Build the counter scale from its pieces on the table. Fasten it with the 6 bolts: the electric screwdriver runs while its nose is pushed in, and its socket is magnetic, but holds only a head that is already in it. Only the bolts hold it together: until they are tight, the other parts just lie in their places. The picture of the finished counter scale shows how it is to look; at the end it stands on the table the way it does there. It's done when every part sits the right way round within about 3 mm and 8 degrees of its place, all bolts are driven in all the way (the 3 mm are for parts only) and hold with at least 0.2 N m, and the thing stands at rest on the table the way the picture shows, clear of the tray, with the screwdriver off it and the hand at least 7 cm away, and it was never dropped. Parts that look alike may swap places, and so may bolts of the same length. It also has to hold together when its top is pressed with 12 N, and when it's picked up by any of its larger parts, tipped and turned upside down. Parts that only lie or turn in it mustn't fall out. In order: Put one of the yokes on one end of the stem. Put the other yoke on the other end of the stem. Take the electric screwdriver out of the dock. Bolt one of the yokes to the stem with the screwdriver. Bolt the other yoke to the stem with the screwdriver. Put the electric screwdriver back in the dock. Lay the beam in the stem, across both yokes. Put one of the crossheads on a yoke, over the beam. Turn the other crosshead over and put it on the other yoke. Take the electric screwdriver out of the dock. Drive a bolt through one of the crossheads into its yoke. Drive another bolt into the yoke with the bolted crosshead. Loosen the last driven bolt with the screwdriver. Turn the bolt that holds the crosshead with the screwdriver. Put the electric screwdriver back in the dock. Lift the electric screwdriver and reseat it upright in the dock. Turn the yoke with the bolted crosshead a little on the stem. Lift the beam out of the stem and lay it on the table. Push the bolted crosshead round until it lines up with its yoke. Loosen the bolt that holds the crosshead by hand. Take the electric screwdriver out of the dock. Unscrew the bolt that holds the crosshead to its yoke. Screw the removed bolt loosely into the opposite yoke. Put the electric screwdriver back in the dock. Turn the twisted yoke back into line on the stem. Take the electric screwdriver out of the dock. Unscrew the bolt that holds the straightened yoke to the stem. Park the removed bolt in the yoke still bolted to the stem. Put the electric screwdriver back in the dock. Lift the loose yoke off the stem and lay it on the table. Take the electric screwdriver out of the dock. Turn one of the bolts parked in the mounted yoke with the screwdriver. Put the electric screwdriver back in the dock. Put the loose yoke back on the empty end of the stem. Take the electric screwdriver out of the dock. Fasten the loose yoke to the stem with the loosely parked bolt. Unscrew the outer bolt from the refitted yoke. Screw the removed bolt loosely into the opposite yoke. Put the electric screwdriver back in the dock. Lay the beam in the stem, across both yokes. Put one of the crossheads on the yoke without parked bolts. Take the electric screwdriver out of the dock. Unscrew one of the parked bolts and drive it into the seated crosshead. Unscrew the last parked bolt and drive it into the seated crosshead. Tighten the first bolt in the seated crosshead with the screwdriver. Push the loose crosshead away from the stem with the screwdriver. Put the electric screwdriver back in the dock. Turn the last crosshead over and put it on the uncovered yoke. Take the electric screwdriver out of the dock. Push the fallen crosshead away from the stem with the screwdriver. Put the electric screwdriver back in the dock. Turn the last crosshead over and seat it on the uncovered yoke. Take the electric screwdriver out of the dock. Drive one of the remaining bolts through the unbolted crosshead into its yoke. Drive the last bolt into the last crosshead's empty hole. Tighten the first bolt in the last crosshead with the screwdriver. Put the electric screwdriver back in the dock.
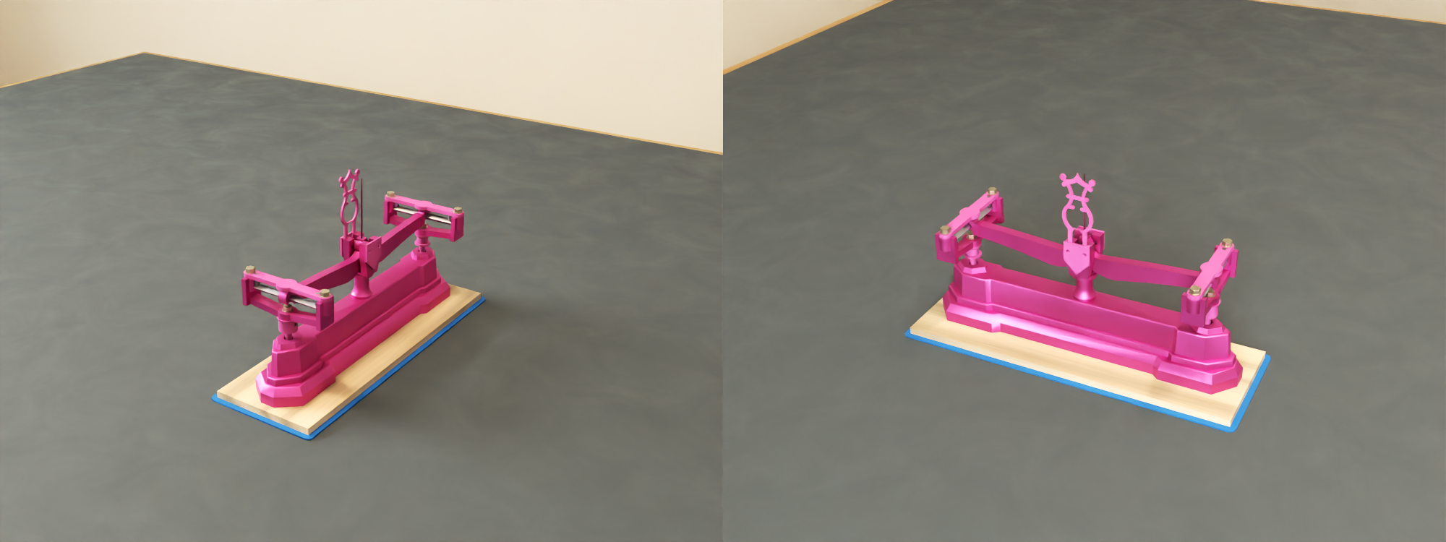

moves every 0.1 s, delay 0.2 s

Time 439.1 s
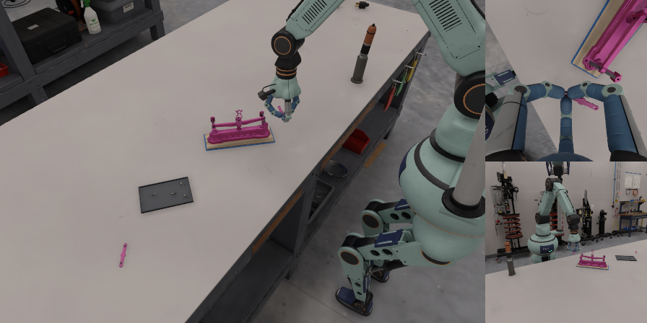C546 R529690474501599490483510598006t500490631i509505632m490506631e580562459

hold
hold
Rt500501500
hold
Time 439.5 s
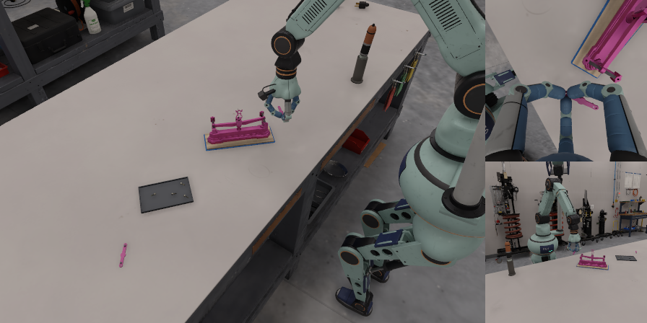C546 R529690474501599490483510598005t500490631i510505632m490505632e580562459

hold
hold
hold
hold
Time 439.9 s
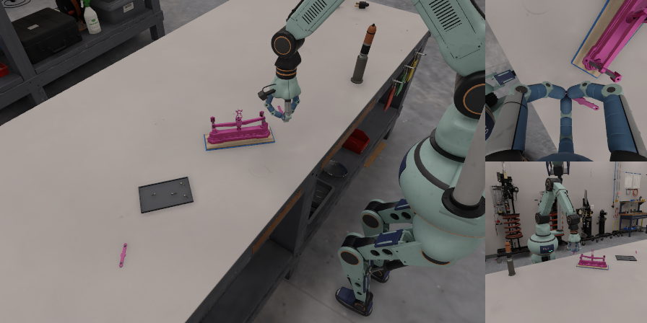C546 R529690474501599490483510598005t500490631i510505632m490506632e580562459

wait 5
R496500499
R491500498m503499497
R484501497499499500500
R479501496498498500500
R477500495
R479501495499499501500m504499498
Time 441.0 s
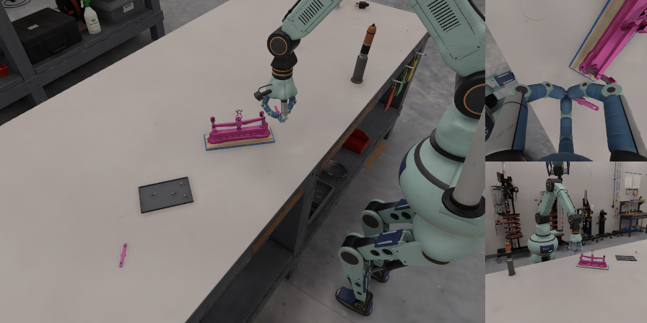C546 R525690473502599489483511598005t500490631i509505631m490506631e578563459

R484502497499499501500
R491504500
R496504501t500499500i496499498
R500504501m504499497
